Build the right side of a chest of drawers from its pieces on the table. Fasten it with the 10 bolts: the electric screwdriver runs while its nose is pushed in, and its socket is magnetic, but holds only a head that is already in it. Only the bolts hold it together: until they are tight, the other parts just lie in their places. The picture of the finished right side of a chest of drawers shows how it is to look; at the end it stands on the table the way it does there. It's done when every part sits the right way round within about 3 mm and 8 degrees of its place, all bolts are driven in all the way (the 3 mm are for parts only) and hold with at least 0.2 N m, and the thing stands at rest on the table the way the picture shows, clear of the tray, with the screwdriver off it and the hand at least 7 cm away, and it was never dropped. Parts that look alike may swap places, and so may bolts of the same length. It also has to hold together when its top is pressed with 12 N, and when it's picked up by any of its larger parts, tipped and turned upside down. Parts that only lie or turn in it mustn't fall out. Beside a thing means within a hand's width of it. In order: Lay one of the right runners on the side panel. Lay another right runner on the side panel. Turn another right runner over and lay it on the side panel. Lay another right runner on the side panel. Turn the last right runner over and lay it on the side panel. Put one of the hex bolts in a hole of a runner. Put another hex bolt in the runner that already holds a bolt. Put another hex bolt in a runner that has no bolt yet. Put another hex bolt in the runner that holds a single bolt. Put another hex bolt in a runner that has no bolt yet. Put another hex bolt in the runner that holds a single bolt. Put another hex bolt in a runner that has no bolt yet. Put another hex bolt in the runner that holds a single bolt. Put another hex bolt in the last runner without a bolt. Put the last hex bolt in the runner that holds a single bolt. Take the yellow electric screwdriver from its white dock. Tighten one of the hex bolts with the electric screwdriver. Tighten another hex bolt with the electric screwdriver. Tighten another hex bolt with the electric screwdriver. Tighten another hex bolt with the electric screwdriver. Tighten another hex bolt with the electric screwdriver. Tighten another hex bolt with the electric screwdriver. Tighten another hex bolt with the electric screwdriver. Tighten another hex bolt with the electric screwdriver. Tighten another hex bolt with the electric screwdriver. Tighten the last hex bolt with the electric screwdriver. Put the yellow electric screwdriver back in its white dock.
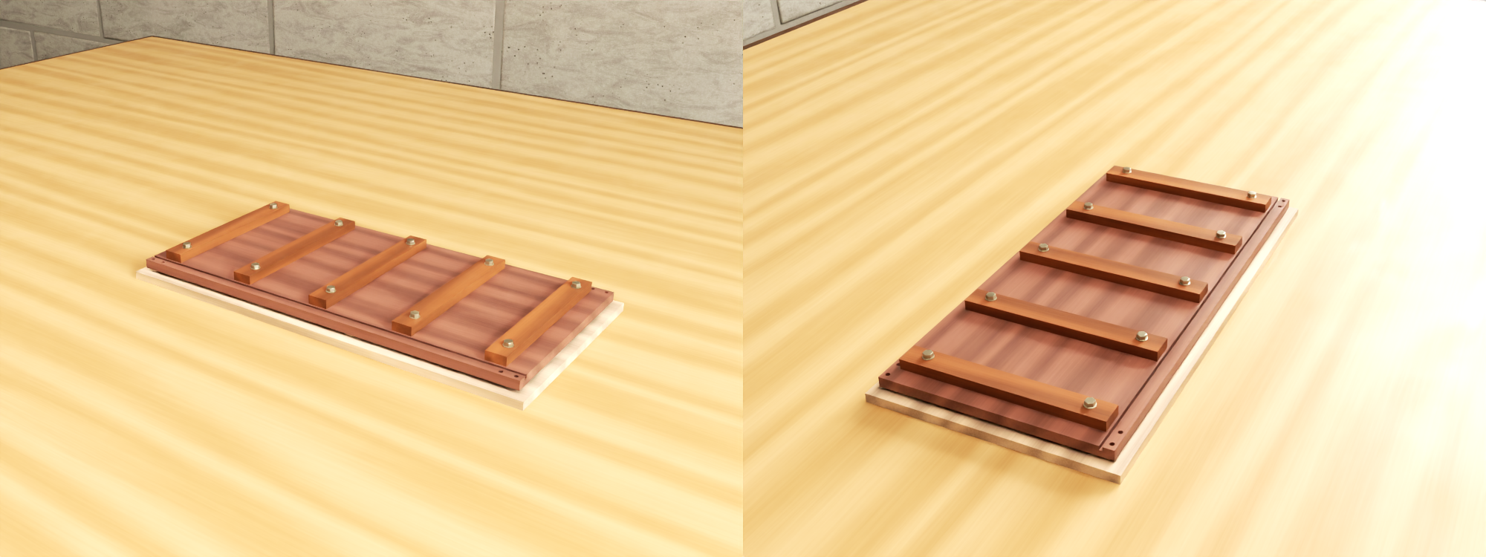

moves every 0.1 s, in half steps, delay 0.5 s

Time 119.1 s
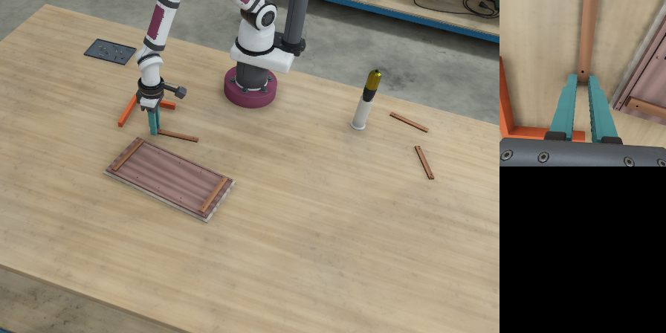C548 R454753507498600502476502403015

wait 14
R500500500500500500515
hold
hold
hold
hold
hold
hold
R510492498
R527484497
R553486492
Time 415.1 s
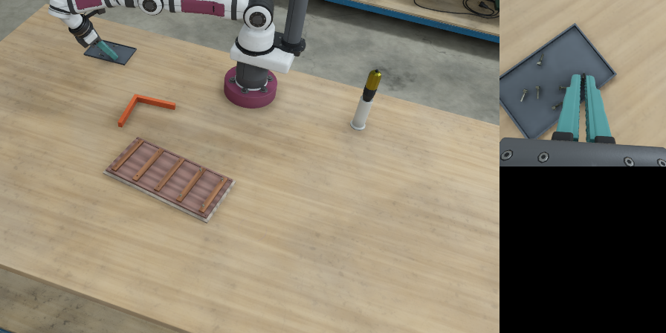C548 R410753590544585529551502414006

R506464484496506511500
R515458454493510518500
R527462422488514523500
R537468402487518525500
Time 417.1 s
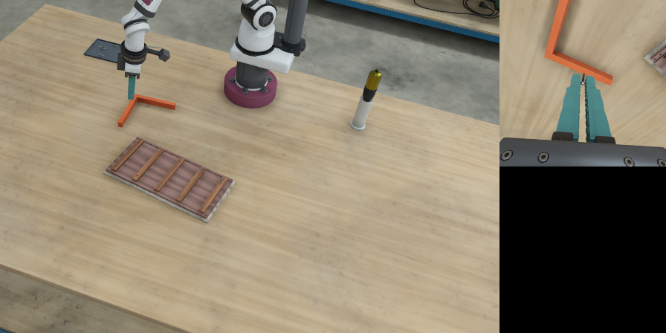C548 R436734518477597509503510401006

R540510403503516527500
R542512402504518529500
R542512402504518529500
R543512400506516528500
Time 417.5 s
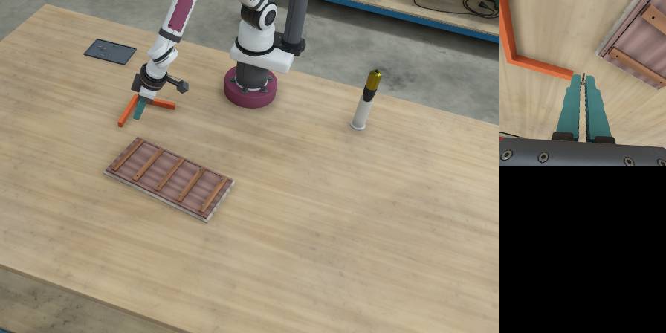C548 R444733497459590515488511401006

R542514398506516528500
R543516400508516527500
R541520410507516525500
R529530437504510518500
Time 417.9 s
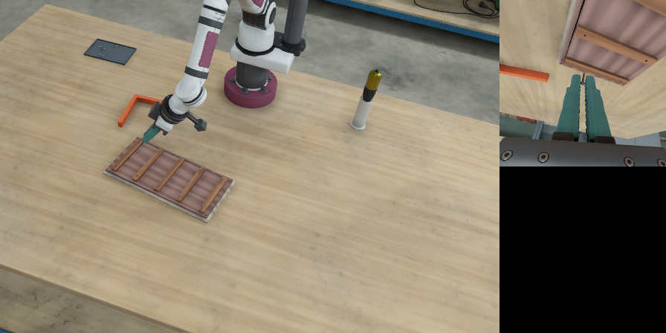C548 R454735475443578526471510405006

R513538466500504511500
R504528485
hold
hold
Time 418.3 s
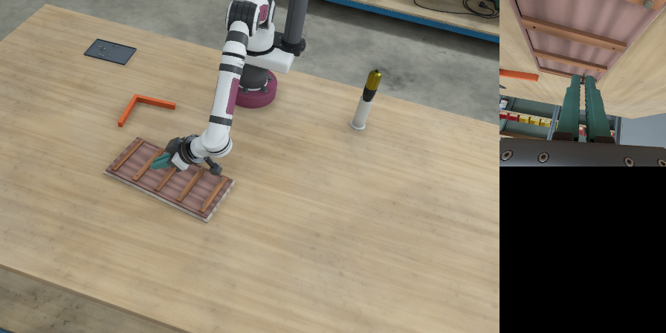C548 R463738456434565538458510410006

hold
hold
hold
hold
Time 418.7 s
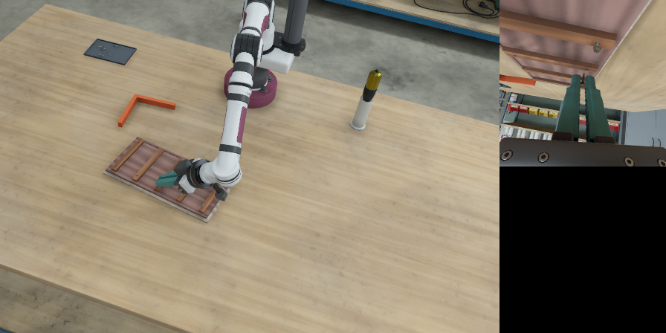C548 R464743454433563538457508410006

hold
hold
hold
hold
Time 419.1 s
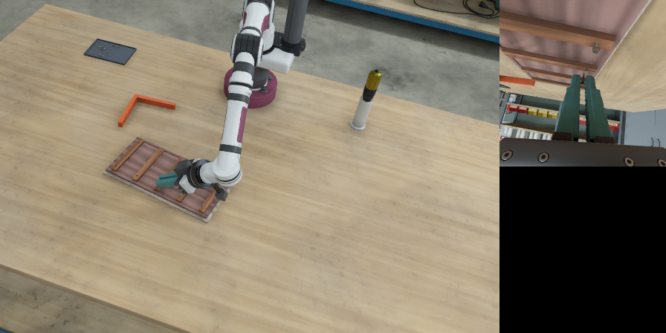C548 R464743453433564538457508410006

hold
hold
hold
hold
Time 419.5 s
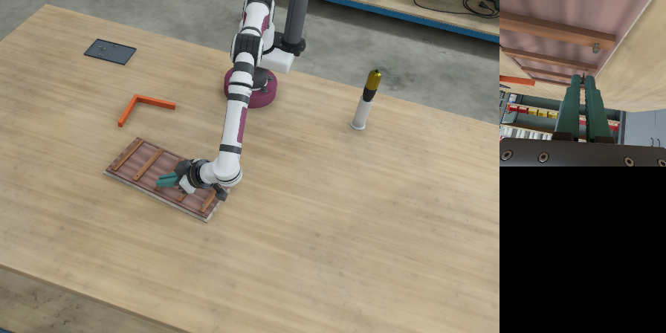C548 R464743453433563538457508410006

hold
hold
hold
hold
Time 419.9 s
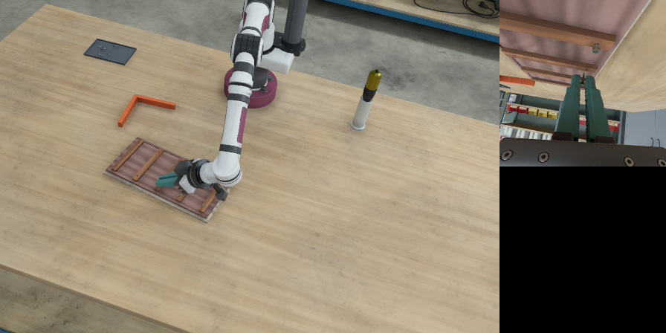C548 R464743453433563538457508410006

hold
hold
hold
hold
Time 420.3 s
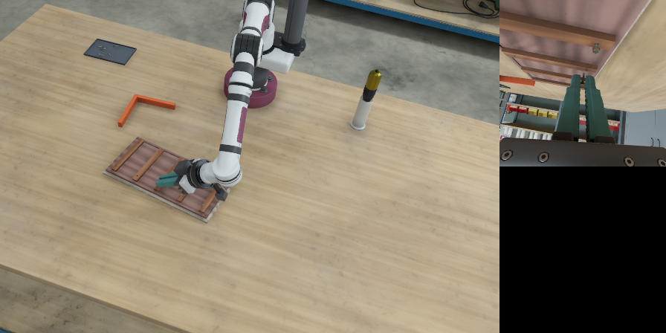C548 R464743453433563538457508410006

hold
hold
hold
hold
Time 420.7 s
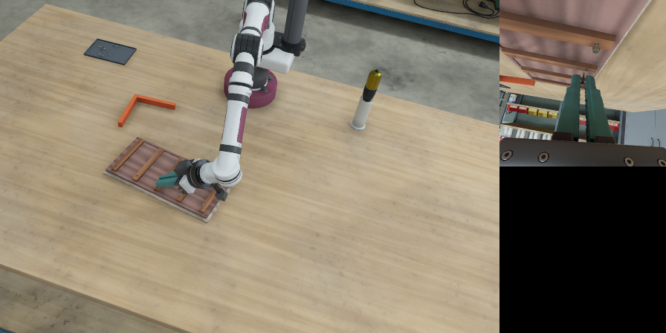C548 R464743453433563538457508410006

hold
hold
hold
hold
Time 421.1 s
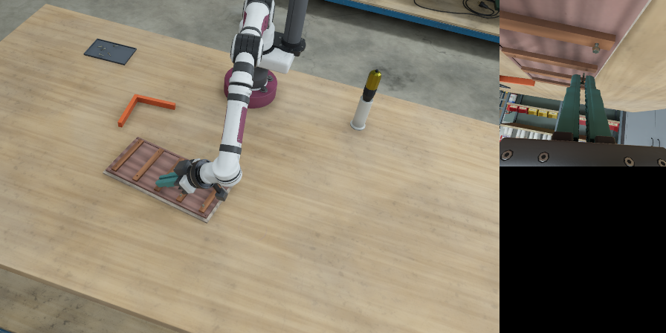C548 R464743453433563538457508410006

hold
hold
hold
hold
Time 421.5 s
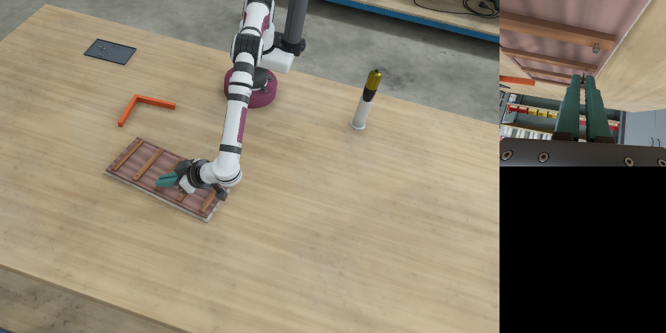C548 R464743453433563538457508410006

hold
hold
R497502499
R496504495
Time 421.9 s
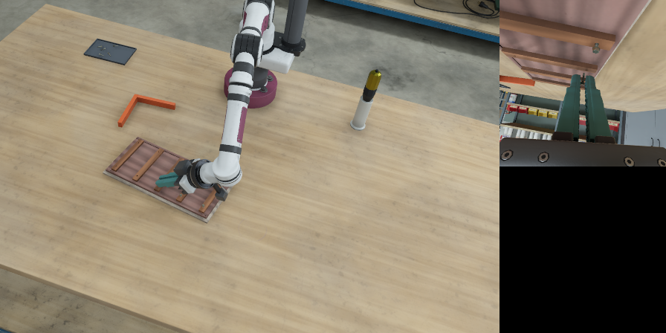C548 R464743453433563538457508410006

R498506495
R499506498
R500504500
R500504500
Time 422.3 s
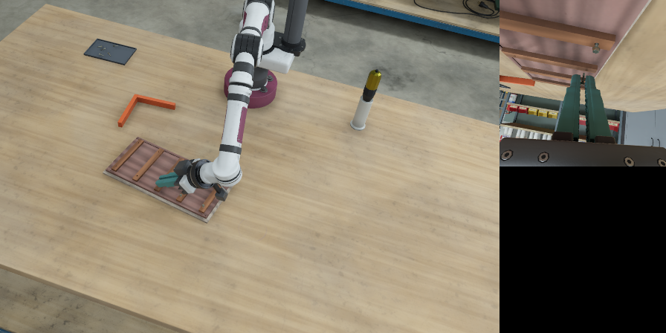C548 R464743453433563538457508410006

hold
R499502498
hold
R501500502
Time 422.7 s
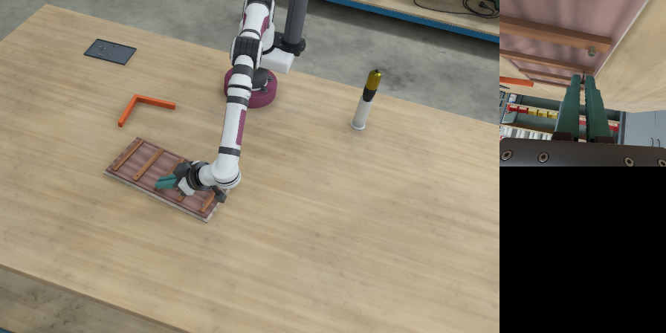C548 R463744453433563538457508410006

R501500502500500500500
R498500501
hold
R499502498
